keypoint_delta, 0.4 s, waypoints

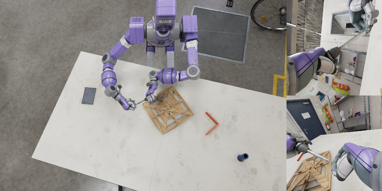R -108 1576 611, 81 58 13, 16 0 -99, 0, tips 18 41 106, 19 54 107, 7 45 63, -10 43 56. L 28 1485 579, 38 33 -87, 59 63 50, 0, tips 35 -63 103, 20 -37 69, 5 -36 68, -9 -33 62. Base. Camera 1689, -3 92 40, 100 3 0

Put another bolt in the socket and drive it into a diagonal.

R504493503500502498500502498t500503498i501497498m500500501r500500500 L500499500499501500499501500t499499500i501490489m501492492r499492492 B500500500
